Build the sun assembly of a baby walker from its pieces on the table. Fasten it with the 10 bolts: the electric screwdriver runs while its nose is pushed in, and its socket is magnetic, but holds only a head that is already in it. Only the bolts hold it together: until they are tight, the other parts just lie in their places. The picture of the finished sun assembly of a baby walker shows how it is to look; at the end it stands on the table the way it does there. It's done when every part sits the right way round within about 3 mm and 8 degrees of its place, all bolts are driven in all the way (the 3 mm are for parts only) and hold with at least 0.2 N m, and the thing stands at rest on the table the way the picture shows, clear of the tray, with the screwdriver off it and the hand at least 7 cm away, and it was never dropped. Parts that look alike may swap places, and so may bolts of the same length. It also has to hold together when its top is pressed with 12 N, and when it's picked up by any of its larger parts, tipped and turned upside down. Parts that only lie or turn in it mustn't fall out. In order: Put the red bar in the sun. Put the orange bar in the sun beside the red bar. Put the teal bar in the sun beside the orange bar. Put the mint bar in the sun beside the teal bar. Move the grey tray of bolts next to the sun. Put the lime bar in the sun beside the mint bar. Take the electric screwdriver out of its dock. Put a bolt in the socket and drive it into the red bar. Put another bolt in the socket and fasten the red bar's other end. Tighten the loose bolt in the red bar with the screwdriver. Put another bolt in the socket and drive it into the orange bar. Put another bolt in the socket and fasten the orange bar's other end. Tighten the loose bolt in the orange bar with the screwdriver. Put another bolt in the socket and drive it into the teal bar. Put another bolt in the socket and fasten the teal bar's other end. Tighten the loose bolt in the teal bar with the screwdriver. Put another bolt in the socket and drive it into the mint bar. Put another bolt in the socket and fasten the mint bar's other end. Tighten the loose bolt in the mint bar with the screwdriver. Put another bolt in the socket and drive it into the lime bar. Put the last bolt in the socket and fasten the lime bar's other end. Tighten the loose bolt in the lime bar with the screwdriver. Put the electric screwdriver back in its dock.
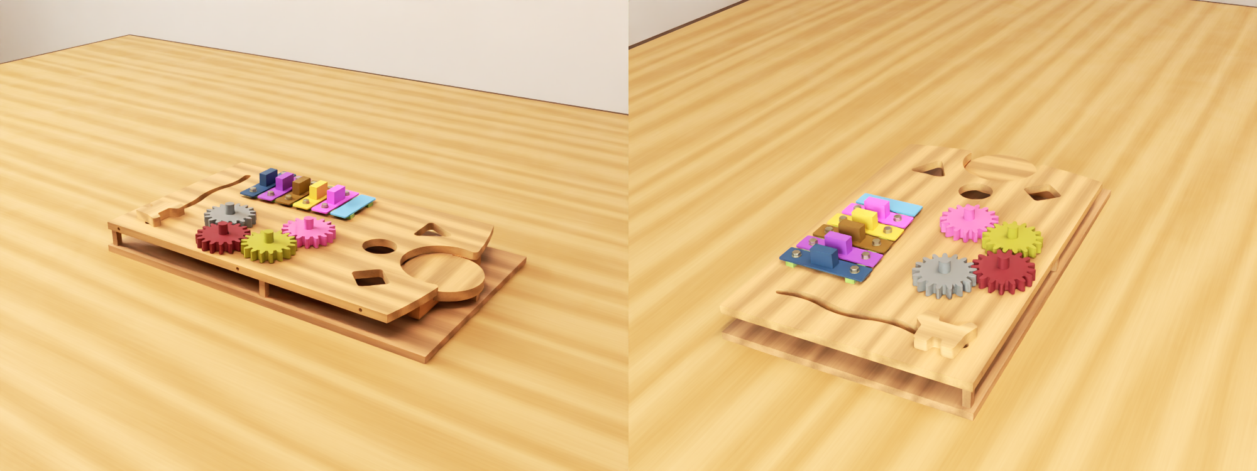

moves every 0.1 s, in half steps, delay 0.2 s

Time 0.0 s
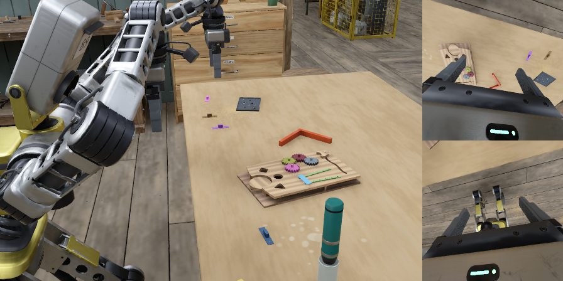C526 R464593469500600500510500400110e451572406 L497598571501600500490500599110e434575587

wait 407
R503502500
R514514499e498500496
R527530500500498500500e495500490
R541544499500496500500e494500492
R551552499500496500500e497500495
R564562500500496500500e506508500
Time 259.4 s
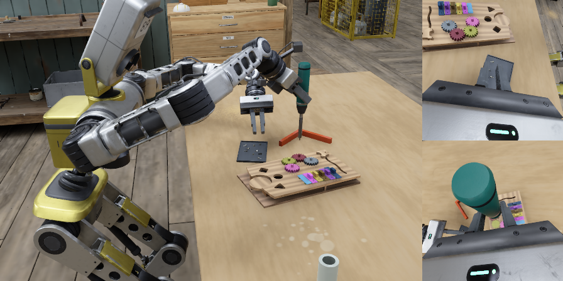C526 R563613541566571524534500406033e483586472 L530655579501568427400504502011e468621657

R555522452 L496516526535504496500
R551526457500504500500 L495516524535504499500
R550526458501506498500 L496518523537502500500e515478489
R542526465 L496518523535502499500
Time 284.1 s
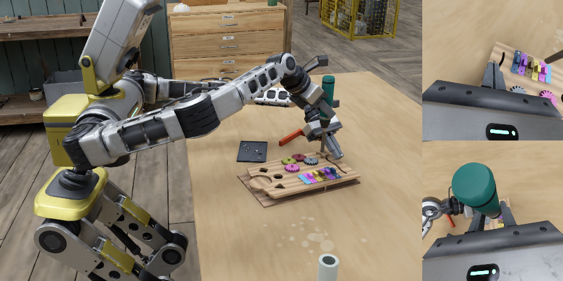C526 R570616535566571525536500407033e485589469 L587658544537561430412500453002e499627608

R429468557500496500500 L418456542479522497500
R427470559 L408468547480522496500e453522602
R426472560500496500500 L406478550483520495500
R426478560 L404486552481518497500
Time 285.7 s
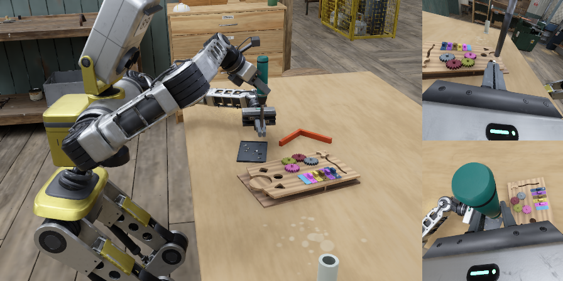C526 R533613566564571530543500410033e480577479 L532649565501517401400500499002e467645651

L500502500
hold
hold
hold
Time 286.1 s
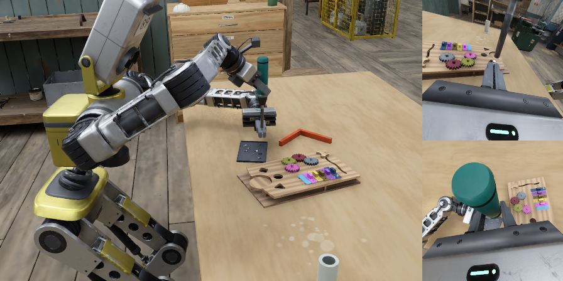C526 R534613566564571530543500410033e480577479 L532650564501517401400500499002e467645651

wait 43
R500504500
R503512500
R503512500 L500498500
R501506498
R498502499
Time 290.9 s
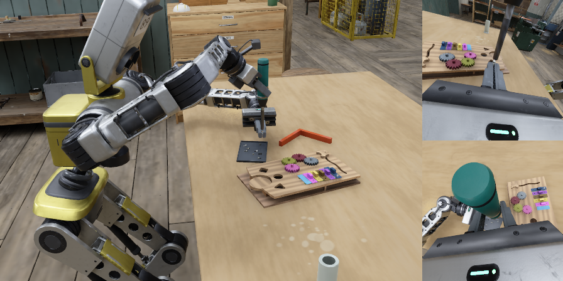C526 R534615566564571530543500410033e481578479 L532650564501517401400500499002e467645651

hold
R500500500
R500500500
hold
R497502500
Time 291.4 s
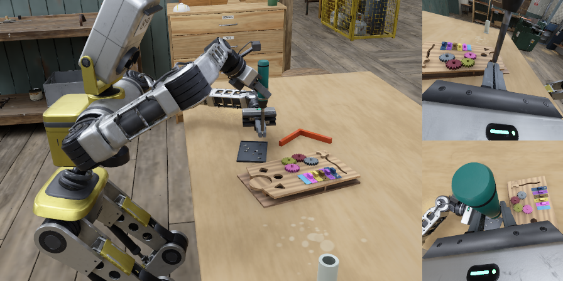C526 R534616566564571530543500410033e481578479 L532650564501517401400500499002e467645651

R498502499
hold
hold
R502502501
R500502500
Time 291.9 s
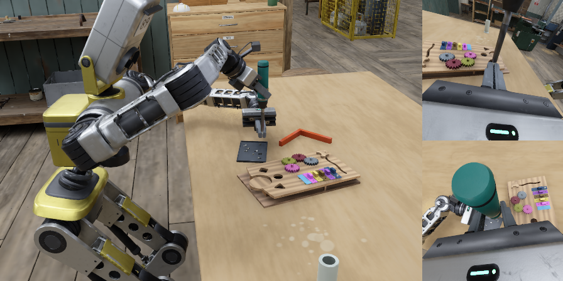C526 R534616566564571530543500410033e481578479 L532650564501517401400500499002e467645651

hold
hold
R500502500
R500506500
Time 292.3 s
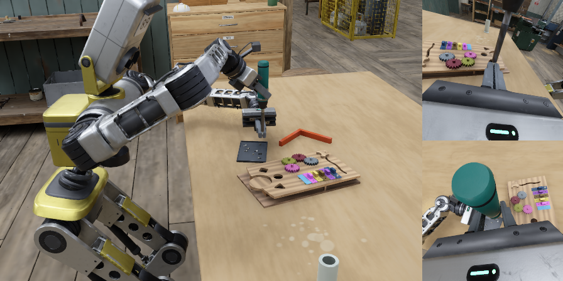C526 R534616566564571530543500410033e481578479 L532650564501517402400500499002e467645651

R500510500
R500514500
R500516500
hold
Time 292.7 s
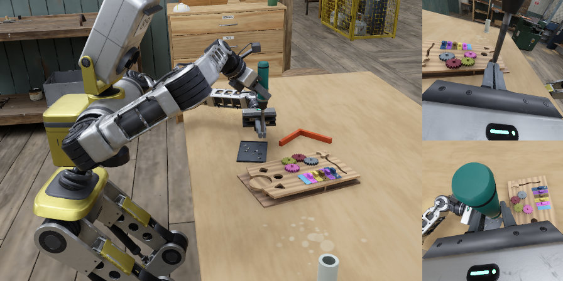C526 R534617566564571530543500410033e481579479 L532650564501518402400500499001e467645651

hold
R500504500500500500500
R500498500
R499494502
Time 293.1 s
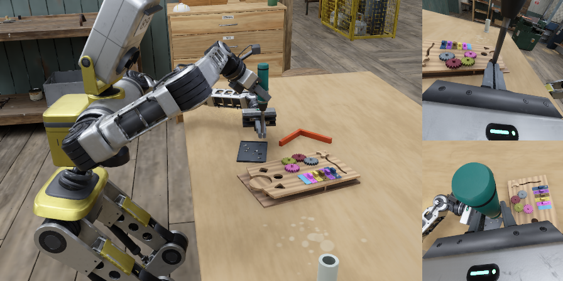C526 R534618566564570531543500410033e482579479 L532650564501518402400500499002e467645651

R500494503
hold
hold
hold
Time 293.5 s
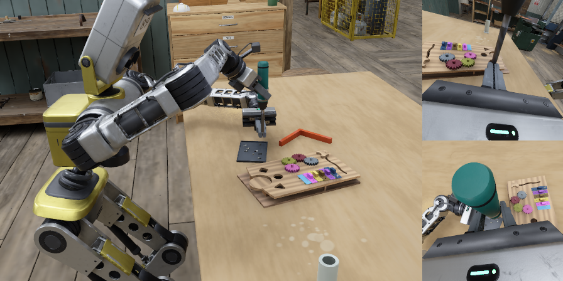C526 R534617566564571530543500410033e481578479 L532650564501517401400500499001e467645651

hold
hold
hold
hold
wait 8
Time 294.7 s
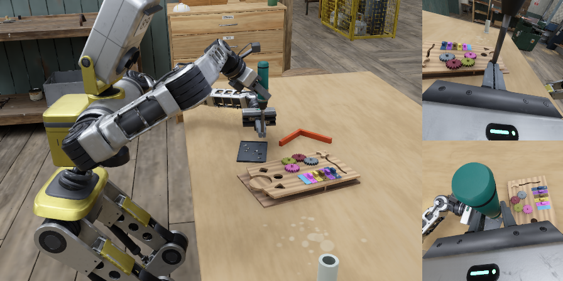C526 R534617566564571530543500410033e481578479 L532650565501517401400500499001e467645651

hold
hold
hold
hold
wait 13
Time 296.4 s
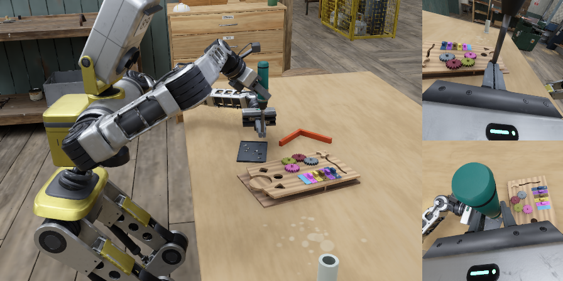C526 R534617566564571530543500410033e481578479 L532650564501517401400500499001e467645651

hold
hold
hold
hold
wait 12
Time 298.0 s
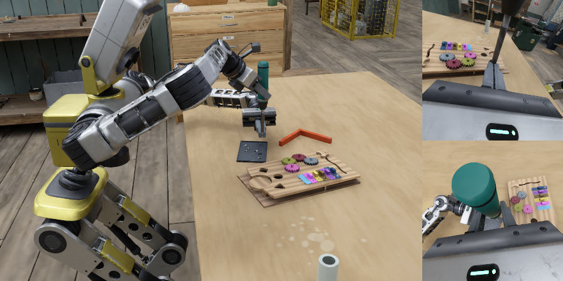C526 R534617566564571530543500410033e481578479 L532650564501517401400500499001e467645651

hold
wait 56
L500500500500500500515
L500500500500500500513
hold
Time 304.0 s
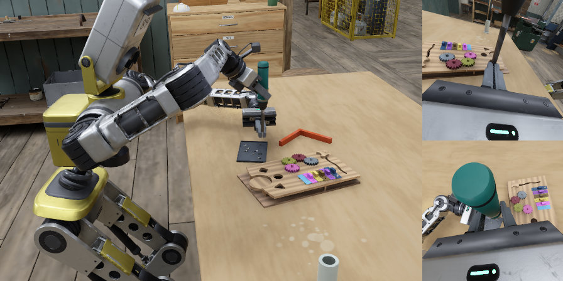C526 R534617566564571530543500410033e481579479 L532650564501517401400500499017e467645651

hold
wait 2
R500492500
R500482500
R501474498 L499500507
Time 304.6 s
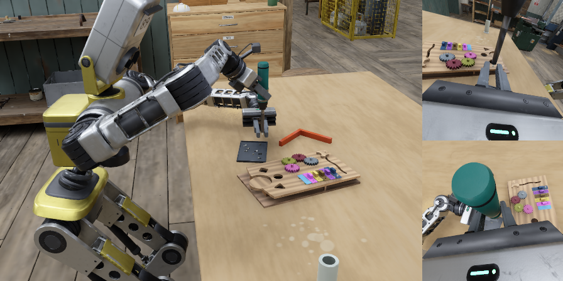C526 R534617566564571530543500410033e481579479 L532650564501517401400500499015e467645651

R507468492500502500500 L498498520503500503500
R519470485500506500500 L498498527509498508500
R532476475501506498500 L497502521517496517500
R546486469501506498500 L497506513524494524500
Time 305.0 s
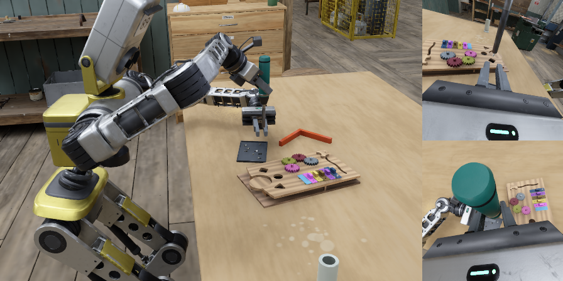C526 R536611564564571529541500409033e480577479 L532650568501520402400497498015e466643653

R554496462500506500500 L495506509527492524500
R556502461500504500500 L494506510527490524500
R556506461500504500500 L494506510524490524500
R556508461500504500500 L492508509526490522500
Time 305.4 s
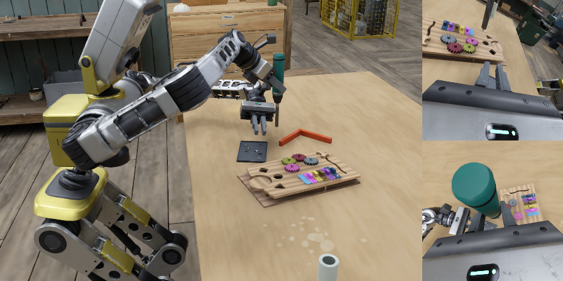C526 R549610556566571526537500407033e482580477 L530651571502540409403478489015e466636655

R554514462500504500500 L489510509526488522500
R554516462501504498500 L489510509526488522495
R554518465501504498500 L489510509527486521500
R552520465500506500500 L488510508525484520500
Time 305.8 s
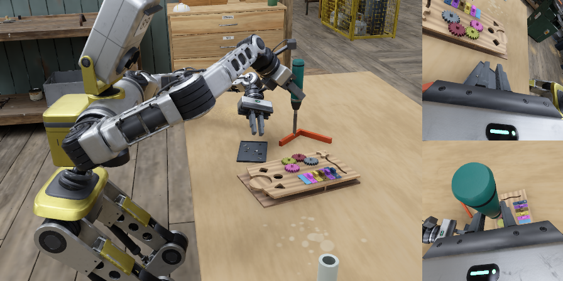C526 R560613548566571525535501406033e484584475 L529653573501555417409467477009e467631656

R547522467 L486510509525484520500
R546524469498504499500 L486510509525484520500
R545526467498506499500 L486510507527482518500
R538526472 L486512507525482517500
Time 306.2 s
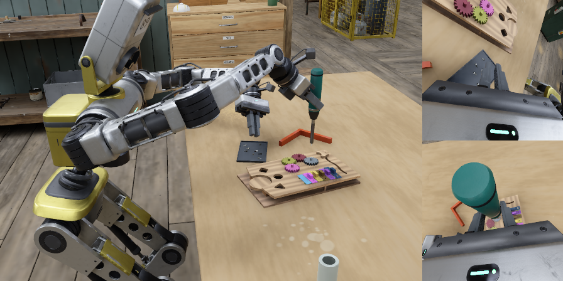C526 R571618541567571522531500405033e486590476 L526655575501571429418460459009e468627657

R534524476501504498500 L486512507525482517500
R526524483501504498500 L486514507527480515500
R516524488500504500500 L486512507526478512500
R509524492500504500500 L486512507526478512500e512482492
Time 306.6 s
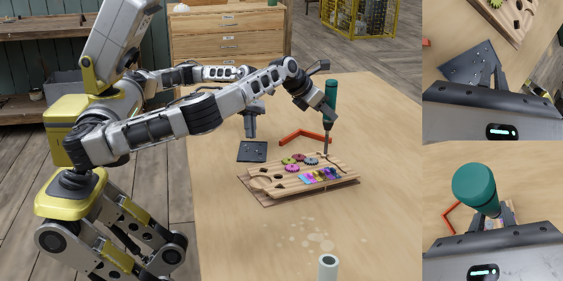C526 R579625535568571520528500404033e488594477 L523658576501583445431460439009e470625655

R504522498 L489512506525478511500
R500518500 L489512506525478511500
R497512500 L488514508525476511500
R497504500 L489512506525476508500
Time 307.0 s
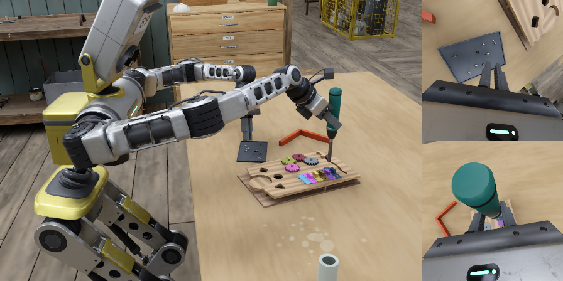C526 R580630535568571519526500404033e489596477 L520661578501592462446468422009e473622653

R500502500 L490510505526476507500
R501502498 L492510506526476507500
L493510508527476505500
R498500499 L493512508526476504500
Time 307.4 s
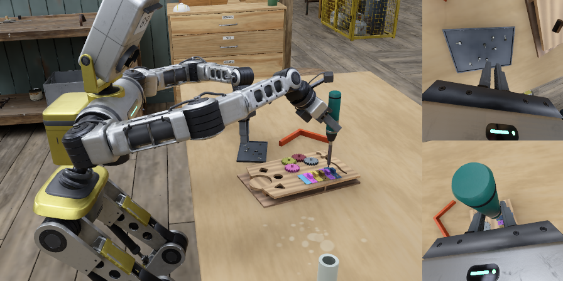C526 R580631534568571519526500404033e489597476 L518663579501598480464482409009e478620649

R498500499 L496512507526474501500
L498512506520480502500
L499514502510492501500
L499514502503498500500
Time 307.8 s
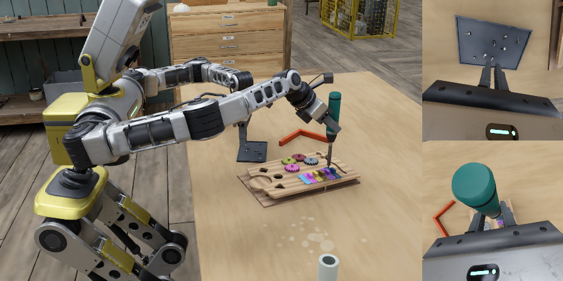C526 R580632534568571519526500404033e489597476 L517666580500600498481499402009e482619645

L498510499
L500506500
L500504500
hold
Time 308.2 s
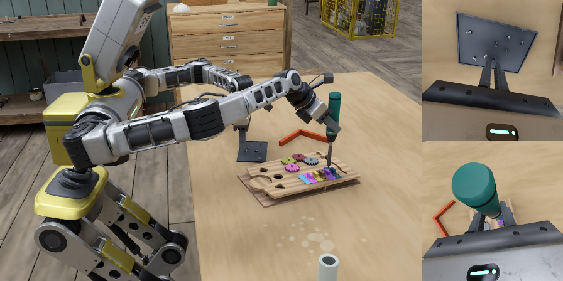C526 R580632534568571519526500404033e489597476 L517668580501600500482500402009e483620644

L500502500
hold
hold
hold
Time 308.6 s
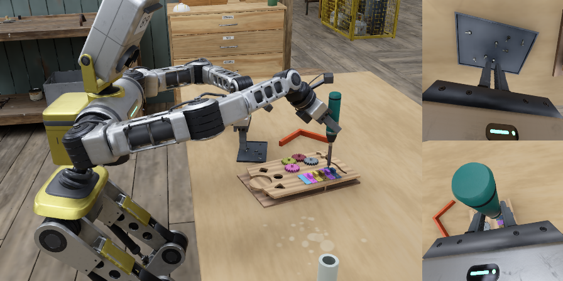C526 R580632534568571519526500404033e489597476 L517669581501600500482500402009e483620644

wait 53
L499502502
R499500502 L499506502500504500500
R497502500 L499510502
R497502500 L500510500502502501500
R498502499 L500510500
L498508499
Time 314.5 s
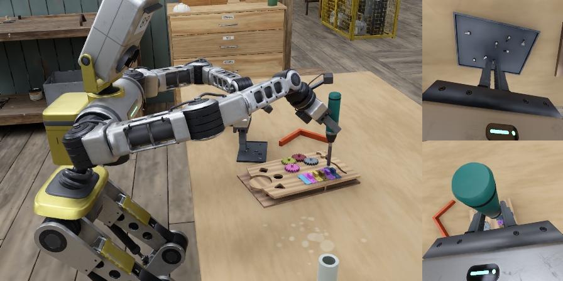C526 R580632534568571519526500404033e489597476 L517670581500600500480500402009e483621644

R500500500 L498504499
L500502500
L500504500
R499500502
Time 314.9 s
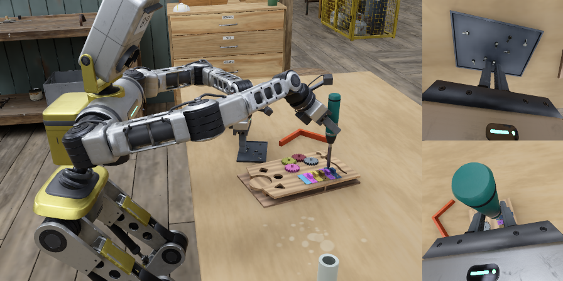C526 R580633534568571519526500404033e489597476 L517672581500600500480500402009e483621644

hold
hold
R500500500 L500502500500500500491
hold
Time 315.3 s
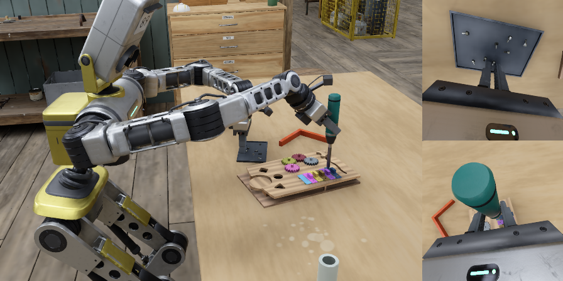C526 R580633535568571519526500404033e489597476 L517672581500600500480500402009e483621644

R500500500
hold
hold
hold
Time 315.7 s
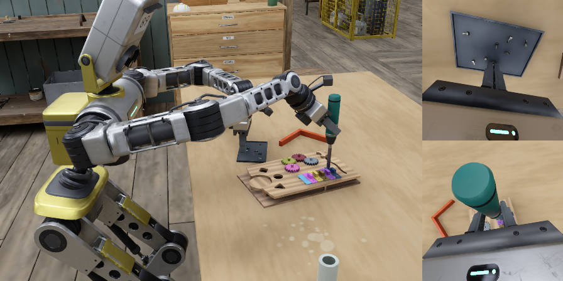C526 R580633535568571519526500404033e489597476 L517672581500600500480500402002e483621644

hold
R498498499
R497500497
R500500497
hold
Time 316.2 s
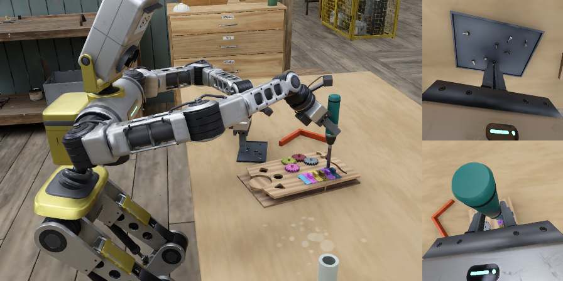C526 R580634534568571519526500404033e489597475 L517672581500600500480500402002e483621644

R502500501
hold
R499500502
R497500500
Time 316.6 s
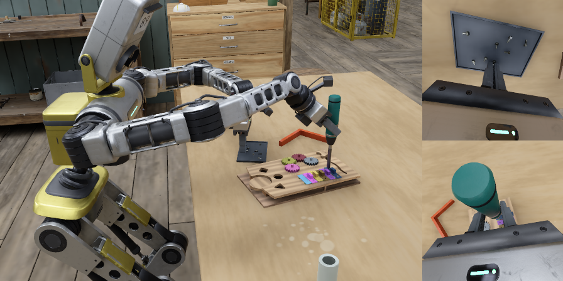C526 R580634534568571519526500404033e489598476 L517672581500600500480500402002e483621644

R498500499
hold
R503502500
hold
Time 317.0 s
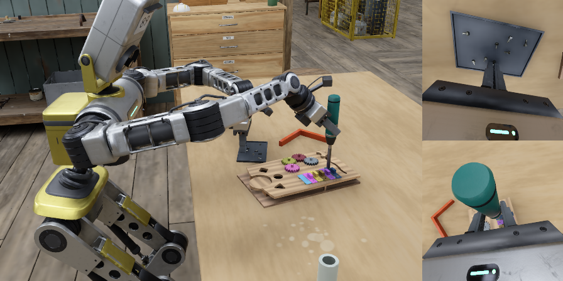C526 R580634534568571519527500404033e489597475 L517672581500600500480500402002e483621644

R500502503
hold
hold
R500502500
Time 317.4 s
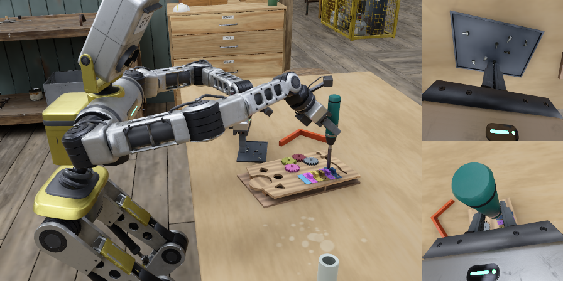C526 R580634534568571519526500404033e489597476 L517672581500600500480500402002e483621644

hold
hold
hold
hold
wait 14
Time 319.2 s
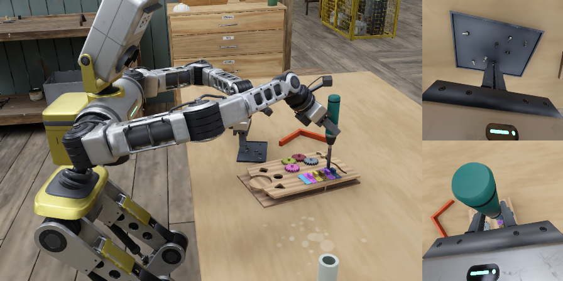C526 R580634534568571519526500404033e489597476 L517672581500600500480500402002e483621644

hold
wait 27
R500504500 L500494500
R500508500 L500484500498502499500
R500508500 L504474498495504496500
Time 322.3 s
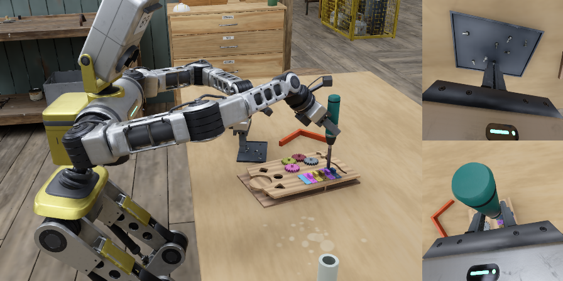C526 R580634534568571519526500404033e489598476 L517672581500600500480500402002e483621644

R500508500 L510472495491508492500
R500510500 L522474487489512488500
R500510500 L534474482486512485500
L544478477486512485500
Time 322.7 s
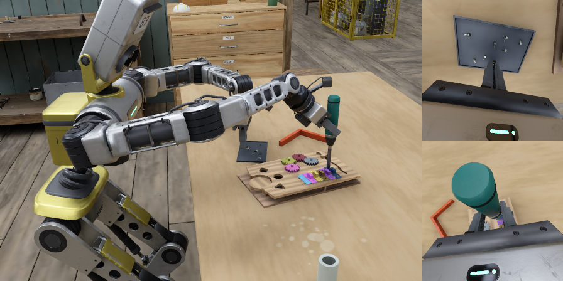C526 R580634534569570519526500404033e489598475 L520666579506600495474496404002e482620645

L552480474488512484500
R502510501 L559482469488512484500
L562482466488512484500
L564484466488512484500
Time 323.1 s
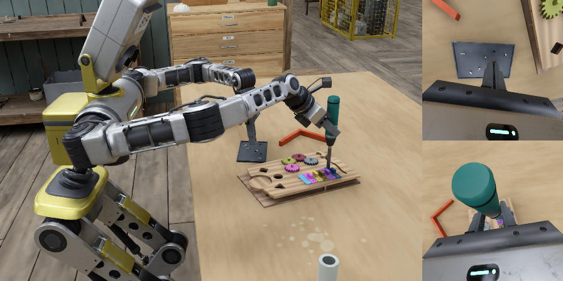C526 R580635534569570519526500404033e489598475 L529662575515598485465491407002e484620643

L567486466490510484500
L569490464492510485500
R500510500 L569492464492510485500
L569494464492510485500
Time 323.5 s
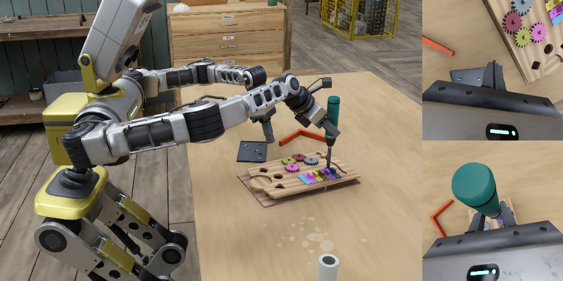C526 R580635534569570519526500404033e489598475 L543658567525594476456489411002e488620637

L569494464490508484500
L567494466490508484500
L566496467492510485500
L566498467492510485500
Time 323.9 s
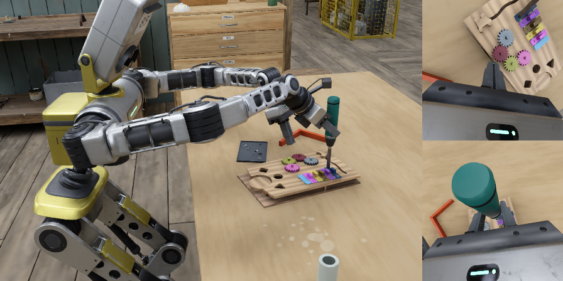C526 R580635534569570519526500404033e489598475 L558656559533589468448488415002e493621629

R503510500 L564500466492508482500
L566500464490508481500
L566502464492510479500
L562506469492510479500
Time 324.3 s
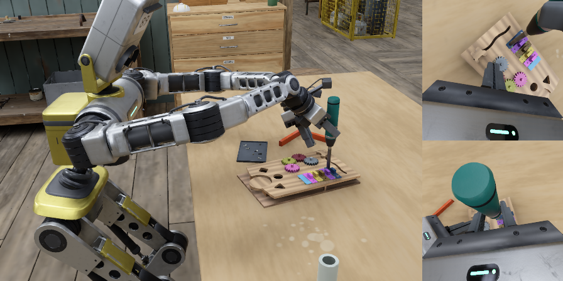C526 R580635534568570519527500404033e489598475 L575656551542581459440491421002e497623619

L553510472492510479500
L543514479492510479500
R502510501 L534518485492508479500
L522522493495506482500
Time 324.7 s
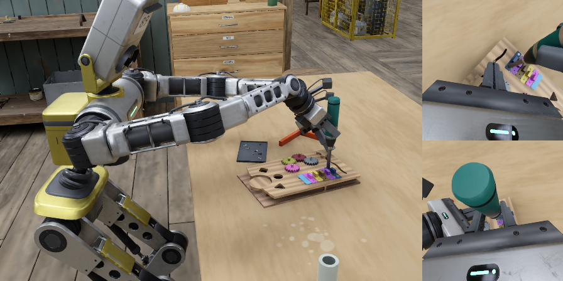C526 R580635534568570519526500404033e489598475 L586657545550571451433496426002e498626611

L511520496495504488500
L504518498497502495500
L501514498
R500510500 L501510498
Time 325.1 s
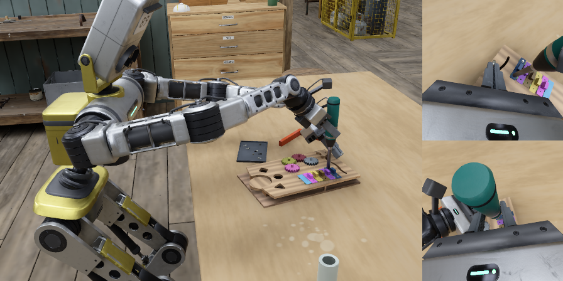C526 R580635534568570519527500404033e489598475 L589661544555564446430500429002e498631611

L500508500
hold
L500504500
R500506500 L500504500
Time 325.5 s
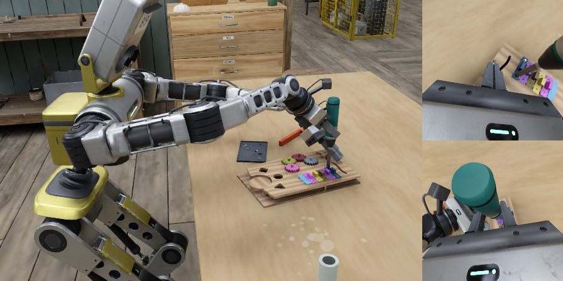C526 R580635534569570519527500404033e489598475 L589663543555564446430500429002e498631611

R500502500
R500500500
R500500500
hold
